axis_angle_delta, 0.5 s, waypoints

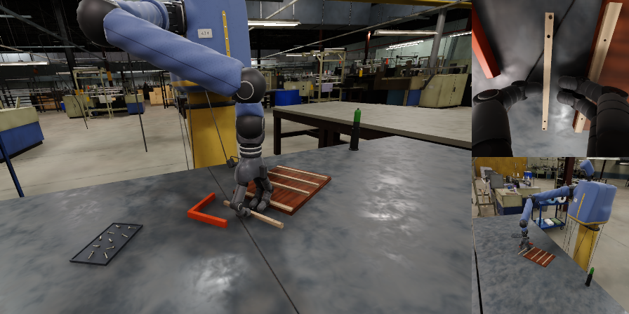R 798 -88 7, 1 -2 -100, -51 86 -2, 24, tips 0 -24 158, 15 22 160, -15 22 160. Base. Camera 1343 -292 374, -91 27 -31, 30 95 -6

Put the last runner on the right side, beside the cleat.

position: 1.0 -0.3 0.0; rotation: -0.85 -0.41 0.33 0.3; gripper: 2.6; thumb: 0.0 0.0 0.0; index: 0.0 0.1 0.1; middle: 0.0 0.1 0.0
